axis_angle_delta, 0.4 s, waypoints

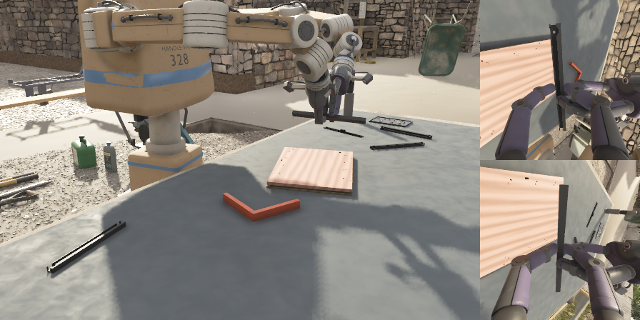R 506 -4 930, 0 70 -71, 0 71 70, 2, tips 0 -10 145, 0 9 146. L 526 9 932, -1 -72 -69, 2 -69 72, 12, tips 0 14 146, 0 -15 147. Base. Camera 726 -1145 1196, -36 88 -33, 93 38 0

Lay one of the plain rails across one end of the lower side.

right position: 0.0 0.0 0.0; gripper: 0.0; thumb: 0.0 2.9 -1.8; index: 0.0 -4.3 -3.4
left position: 0.0 0.0 0.0; gripper: 0.0; thumb: 0.0 -2.9 -1.7; index: 0.0 3.9 -2.6
base: 0.0 0.0 0.0
